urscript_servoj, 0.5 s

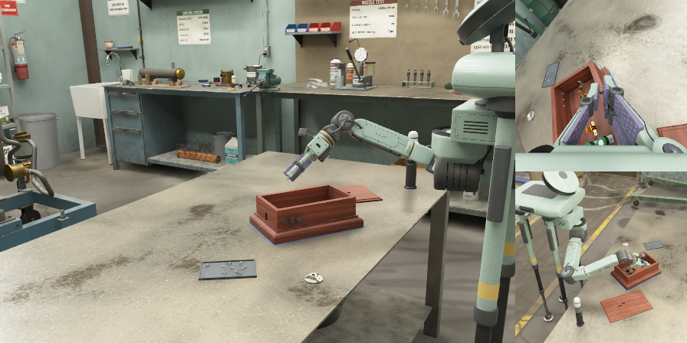R joints 77 76 -70 111 -74 66 6, 749 -36 913, 43 66 -62, 53 -74 -42, 6. Torso joints 582. Base. Camera -55 1309 1359, 55 -79 -27, -82 -57 -3
servoj([1.3386, 1.3288, -1.2188, 1.9346, -1.2910, 1.1600, 0.0994])
rq_move(242)
set_torso([0.582])
set_base([0.000, 0.000, 0.0000])

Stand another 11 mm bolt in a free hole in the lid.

servoj([1.5057, 1.4955, -1.2579, 1.8635, -1.1583, 1.3708, 0.5073])
rq_move(254)
